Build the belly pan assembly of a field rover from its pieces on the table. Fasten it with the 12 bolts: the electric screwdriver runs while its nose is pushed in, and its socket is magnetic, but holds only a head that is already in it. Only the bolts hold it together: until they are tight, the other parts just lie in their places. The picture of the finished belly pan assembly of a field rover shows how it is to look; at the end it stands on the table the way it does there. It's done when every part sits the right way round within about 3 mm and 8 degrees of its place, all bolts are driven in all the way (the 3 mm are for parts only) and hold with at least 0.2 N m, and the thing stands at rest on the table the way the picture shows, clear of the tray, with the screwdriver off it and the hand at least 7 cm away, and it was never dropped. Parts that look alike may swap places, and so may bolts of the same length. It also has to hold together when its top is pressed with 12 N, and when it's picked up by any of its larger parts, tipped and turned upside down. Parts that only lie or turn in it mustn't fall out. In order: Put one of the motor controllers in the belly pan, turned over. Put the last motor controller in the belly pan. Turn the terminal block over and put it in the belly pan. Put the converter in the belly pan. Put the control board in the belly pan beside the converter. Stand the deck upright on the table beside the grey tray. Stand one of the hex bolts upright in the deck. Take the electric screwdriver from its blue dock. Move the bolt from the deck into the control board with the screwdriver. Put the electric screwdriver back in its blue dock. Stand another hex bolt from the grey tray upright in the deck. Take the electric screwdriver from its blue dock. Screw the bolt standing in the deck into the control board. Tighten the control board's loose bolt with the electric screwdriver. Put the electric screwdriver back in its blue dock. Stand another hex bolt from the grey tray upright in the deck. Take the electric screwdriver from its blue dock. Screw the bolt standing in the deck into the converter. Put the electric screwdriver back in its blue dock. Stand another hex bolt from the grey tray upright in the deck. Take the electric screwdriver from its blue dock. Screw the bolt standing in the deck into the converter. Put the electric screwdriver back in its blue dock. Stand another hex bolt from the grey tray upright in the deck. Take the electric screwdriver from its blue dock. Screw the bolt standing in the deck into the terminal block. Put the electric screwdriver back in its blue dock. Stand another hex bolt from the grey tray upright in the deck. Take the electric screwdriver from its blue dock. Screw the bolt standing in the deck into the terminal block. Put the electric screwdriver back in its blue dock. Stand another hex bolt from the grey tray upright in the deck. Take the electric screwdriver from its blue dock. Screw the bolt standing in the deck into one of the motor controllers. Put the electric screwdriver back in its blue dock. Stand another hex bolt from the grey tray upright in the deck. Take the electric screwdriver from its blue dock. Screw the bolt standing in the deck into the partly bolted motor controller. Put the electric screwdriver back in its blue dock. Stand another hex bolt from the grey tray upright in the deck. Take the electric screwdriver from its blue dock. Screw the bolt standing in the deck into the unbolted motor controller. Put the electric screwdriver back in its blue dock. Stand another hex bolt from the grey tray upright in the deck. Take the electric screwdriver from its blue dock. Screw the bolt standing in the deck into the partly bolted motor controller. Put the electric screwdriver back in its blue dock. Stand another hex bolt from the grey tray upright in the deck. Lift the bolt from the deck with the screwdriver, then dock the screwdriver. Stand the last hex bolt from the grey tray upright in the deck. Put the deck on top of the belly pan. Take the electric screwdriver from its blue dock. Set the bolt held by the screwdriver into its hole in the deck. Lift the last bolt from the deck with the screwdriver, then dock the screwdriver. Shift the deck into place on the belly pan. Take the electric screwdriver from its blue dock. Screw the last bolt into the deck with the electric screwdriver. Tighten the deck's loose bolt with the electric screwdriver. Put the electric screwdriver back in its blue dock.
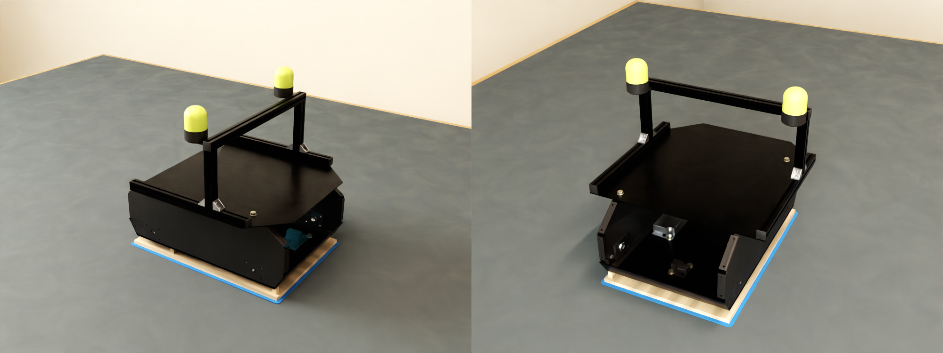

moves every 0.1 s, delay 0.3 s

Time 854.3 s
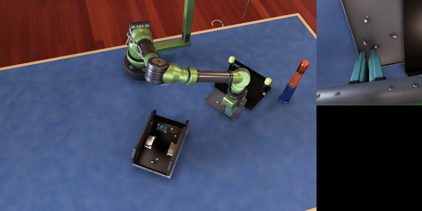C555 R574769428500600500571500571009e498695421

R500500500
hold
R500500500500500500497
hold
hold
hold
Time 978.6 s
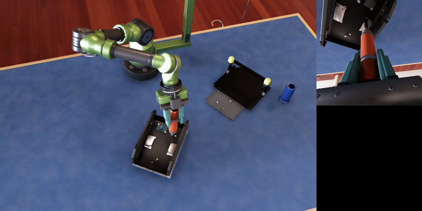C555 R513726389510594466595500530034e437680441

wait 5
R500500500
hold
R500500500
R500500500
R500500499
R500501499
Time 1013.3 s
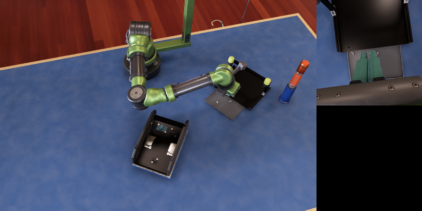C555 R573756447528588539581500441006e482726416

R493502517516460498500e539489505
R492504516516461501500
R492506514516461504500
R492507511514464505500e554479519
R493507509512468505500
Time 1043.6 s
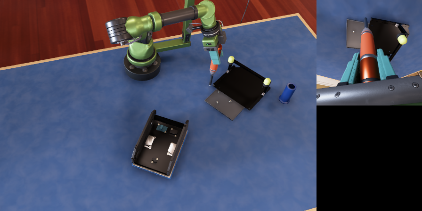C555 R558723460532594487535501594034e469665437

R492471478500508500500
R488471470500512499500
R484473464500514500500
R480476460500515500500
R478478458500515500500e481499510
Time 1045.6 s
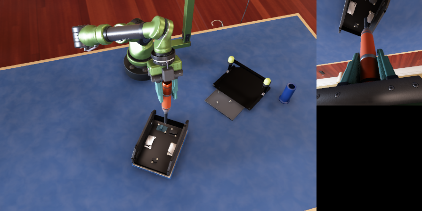C555 R507696393510594466596500528034e438676443

R489534493500504500500e489531492
R496538497500502500500
R499535500
R500524501e495519497
R500514500
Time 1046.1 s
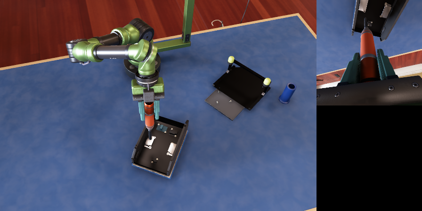C555 R492711384504594465599500510034e431690440

hold
hold
hold
hold
hold
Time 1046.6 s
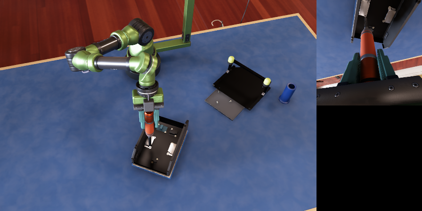C555 R492721384503594465599500510034e429699439

hold
hold
hold
hold
hold
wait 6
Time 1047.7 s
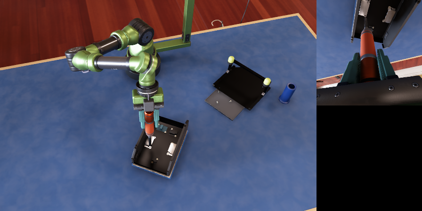C555 R492721384503594465599500510034e429699439

R500501500
R500505501
R500507501
R500506500
R500504500
R500503501
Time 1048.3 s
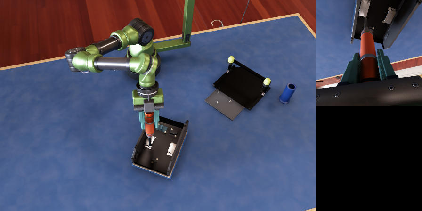C555 R492723384503594465599500510034e428700439

R500503501
R500502500
R499501500
R499501500
hold
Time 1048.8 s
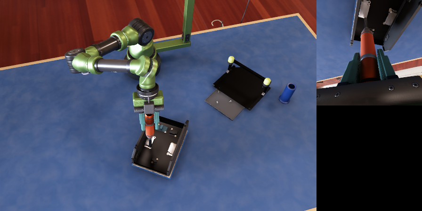C555 R492725384503594465599500510034e428701439

R500500500
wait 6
R500500500
Re500505499
R499500500
R499500500
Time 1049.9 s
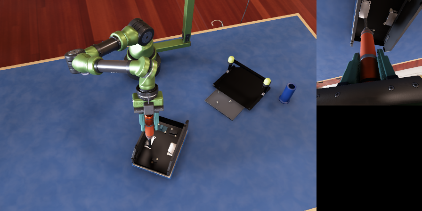C555 R492726384503594465599500510034e428702439

R499500499
R500500499
R501501499
R502501500
hold
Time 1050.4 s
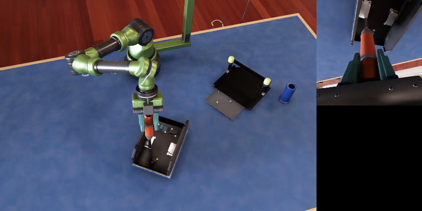C555 R492726384503594465599500510034e428703439

hold
hold
R500501501
hold
hold
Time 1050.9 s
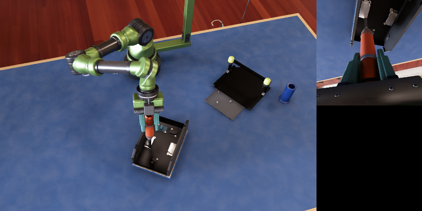C555 R492726384503594465599501510034e428703438

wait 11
R500502500
R500503500
R500504500
R500505501
R500505500
R499504499
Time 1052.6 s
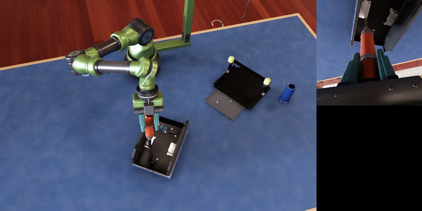C555 R492726384503594465599501510034e428703439

hold
hold
R500504499
R501504499
R501504500
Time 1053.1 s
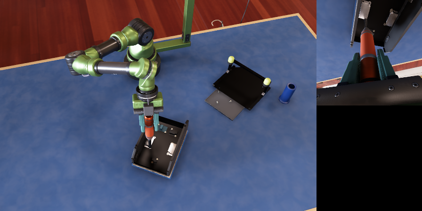C555 R492727384503594465599500510034e428704439

hold
hold
R500504501
R500504500
hold
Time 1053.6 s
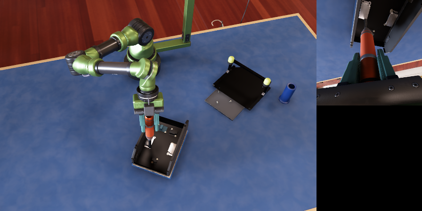C555 R492727384503594465599501510034e428704438

hold
hold
hold
hold
hold
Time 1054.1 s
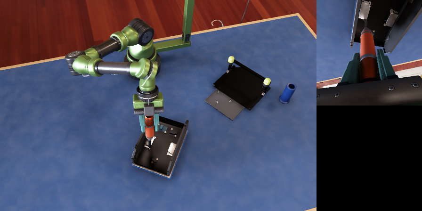C555 R492728384503594465599501510034e428704439

hold
hold
hold
hold
hold
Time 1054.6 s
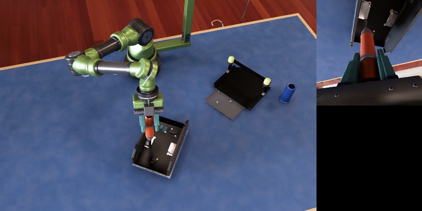C555 R492728384503594465599501510034e428704439

hold
hold
hold
hold
hold
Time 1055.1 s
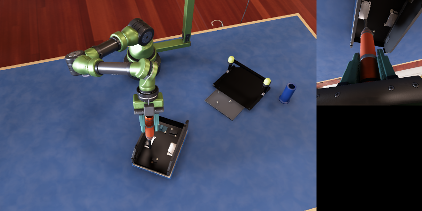C555 R492728384503594465599501510034e428704439

hold
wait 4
R500501500
R499497500
R499493500
R499492500
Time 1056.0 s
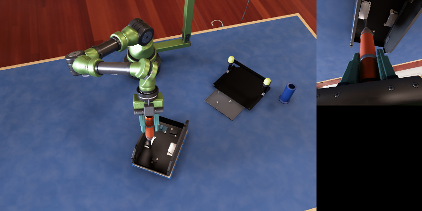C555 R492728384503594465599501510034e428704439

R500491500
R500495500
hold
hold
hold
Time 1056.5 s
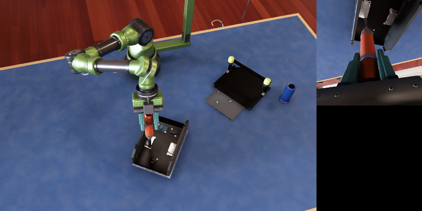C555 R492725384503594465599500510034e428702439

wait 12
R500498500
R500492500
R500485500e503493499
R501475500
R501467500
R502463501
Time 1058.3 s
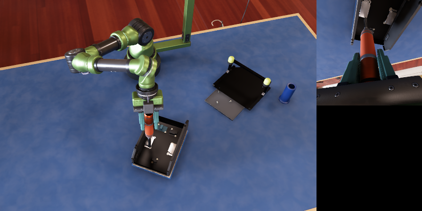C555 R492723384503594465599500510034e428701439

R505465501499499500500
R515472500499496500500e515483495
R527481499499493500500
R538491499499491500500
R545497499499490500500
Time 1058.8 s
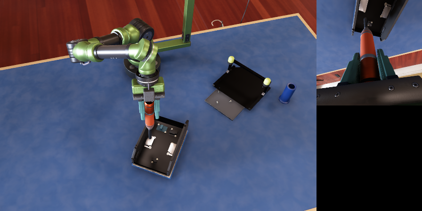C555 R493708384503594465599500510034e432689440

R549500500499489499500e531501481
R550500503499488499500
R551499506499488499500
R551497508499489499500e535499486
R550498510499489500500
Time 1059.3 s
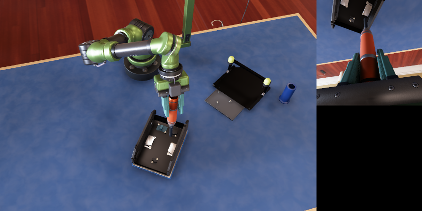C555 R514702384510593465596500528034e446685432

R548500510499489500500
R547500510499489499500e534501492
R547500512500489499500
R547500515499489499500
R547500516499490499500e535502498
